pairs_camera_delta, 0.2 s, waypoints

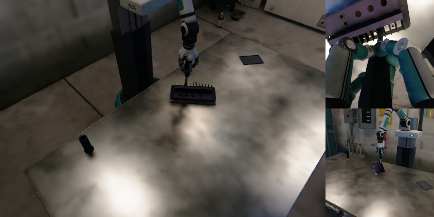R 138 -221 1213, 3 64 77, -19 -75 63, 21, tips 0 -19 143, 10 -14 141, 17 0 139, 9 18 137, -20 16 138. Base. Camera 973, -1 -65 -76

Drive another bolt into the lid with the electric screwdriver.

position x=+1 y=+2 z=+8 rotation rx=+0.6 ry=-0.1 rz=+0.0 grip=-15 thumb thumb_x=+2 thumb_y=+27 thumb_z=-19 index index_x=-27 index_y=+23 index_z=-29 middle middle_x=-29 middle_y=-11 middle_z=-20 ring ring_x=-9 ring_y=-31 ring_z=-13 little little_x=+37 little_y=-28 little_z=-21 | base forward=+0 left=+0 turn_left=+0.0
